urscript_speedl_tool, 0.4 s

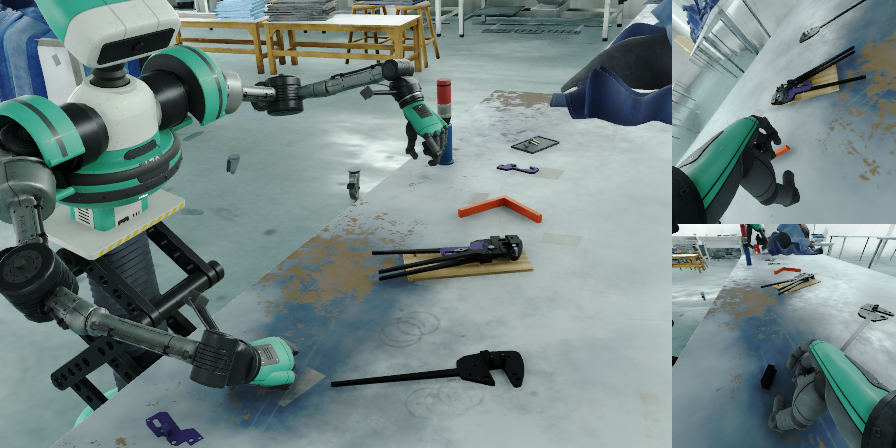R -186 707 939, -30 82 49, 85 0 52, 28, tips 16 17 107, 16 76 108, 6 44 74, -10 40 66, -22 39 59. L 149 599 1531, 0 100 2, -53 -2 85, 27, tips 16 -18 107, 16 -76 107, 6 -44 74, -10 -40 66, -21 -39 60. Base. Camera 720, -4 43 90, 100 9 0

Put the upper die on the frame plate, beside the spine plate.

speedl(in_tool([0.035, 0.012, 0.040, 0.00, 0.00, 0.00]), a=5) # right
rq_move(181) # right
set_thumb([0.000, 0.000, 0.000]) # right
set_index([0.000, 0.000, 0.000]) # right
set_middle([0.000, 0.000, 0.000]) # right
set_ring([0.000, 0.000, 0.000]) # right
set_little([0.000, 0.000, 0.000]) # right
speedl(in_tool([0.000, 0.000, 0.000, 0.00, 0.00, 0.00]), a=5) # left
rq_move(185) # left
set_thumb([0.000, 0.000, 0.000]) # left
set_index([0.000, 0.000, 0.000]) # left
set_middle([0.000, 0.000, 0.000]) # left
set_ring([0.000, 0.000, 0.000]) # left
set_little([0.000, 0.000, 0.000]) # left
set_base([0.000, 0.000, 0.000])
